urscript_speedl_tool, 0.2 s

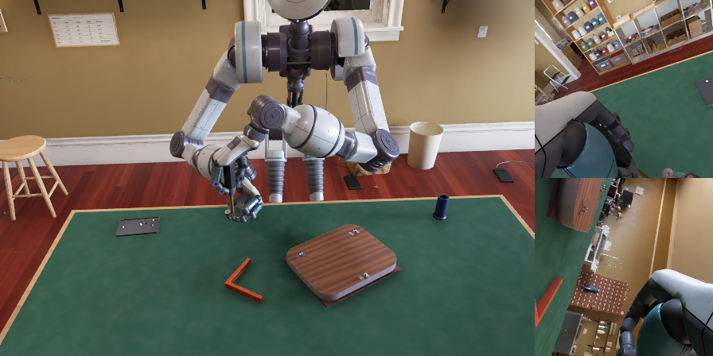R -129 863 1125, -52 18 -83, 79 -25 -55, 0, tips 24 50 133, 28 65 135, 9 55 83. L -129 733 1128, -2 100 1, 88 1 48, 21, tips 24 -38 153, 35 -78 154, 8 -80 154. Base. Camera 1795, -1 53 85, 100 3 0

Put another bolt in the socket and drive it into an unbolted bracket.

speedl(in_tool([0.000, 0.000, 0.000, 0.00, 0.00, 0.00]), a=5) # right
rq_move(255) # right
set_thumb([0.000, 0.000, 0.000]) # right
set_index([0.000, 0.000, 0.000]) # right
set_middle([0.000, 0.000, 0.000]) # right
speedl(in_tool([0.000, 0.000, 0.000, 0.00, 0.00, 0.00]), a=5) # left
rq_move(242) # left
set_thumb([0.000, 0.000, 0.000]) # left
set_index([0.000, 0.000, 0.000]) # left
set_middle([0.000, 0.000, 0.000]) # left
set_base([0.000, 0.000, 0.00])
